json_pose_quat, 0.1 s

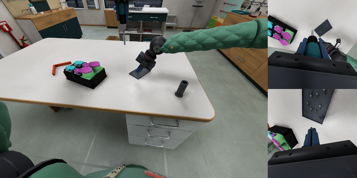R 684 48 71, 9 49 -86, -19 -84 -50, 2. L 782 145 343, 0 0 -100, 0 -100 0, 36. Base. Camera 143 10 458, 69 8 -72, 12 -99 0
{"right": {"position": [0.684, 0.048, 0.071], "rotation": [0.259, -0.960, 0.107, -0.021], "gripper": 0.002}, "left": {"position": [0.782, 0.145, 0.343], "rotation": [0.001, 1.000, 0.000, -0.001], "gripper": 0.036}, "base": [0.000, 0.000, 0.000]}

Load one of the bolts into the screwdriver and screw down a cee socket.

{"right": {"position": [0.672, 0.058, 0.089], "rotation": [0.306, -0.950, 0.016, -0.054], "gripper": 0.003}, "left": {"position": [0.782, 0.145, 0.344], "gripper": 0.030}, "base": [0.000, 0.000, 0.001]}
